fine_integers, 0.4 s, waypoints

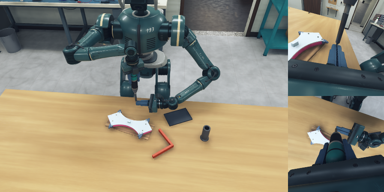R 332 -10 256, -1 0 -100, -48 88 0, 36. L 332 1 72, -3 -99 -10, -100 3 1, 2. Base. Camera 1281 192 1123, -69 -11 -72, -12 99 -4
33219,-987,25621,7758,-30348,-22,3600,33162,130,7199,12683,-12920,11352,160,0,0,0

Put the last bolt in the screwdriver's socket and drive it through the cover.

33225,-960,24635,7757,-30346,-20,2600,33148,132,7209,12674,-12922,11360,0,-1,16,1
